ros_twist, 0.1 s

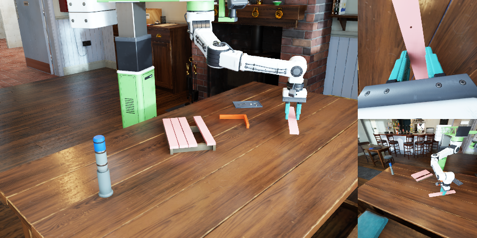R 856 -240 82, 0 0 -100, -98 -20 0, 34. Base. Camera 1017 -1699 625, -41 84 -36, 90 43 -3

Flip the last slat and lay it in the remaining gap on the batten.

twist: {linear: {x: -0.138, y: -0.063, z: 0.015}, angular: {x: 0.00, y: -0.01, z: 1.15}}
gripper: {position: 0.000}
cmd_vel: {linear: {x: 0.000, y: 0.000}, angular: {z: 0.00}}
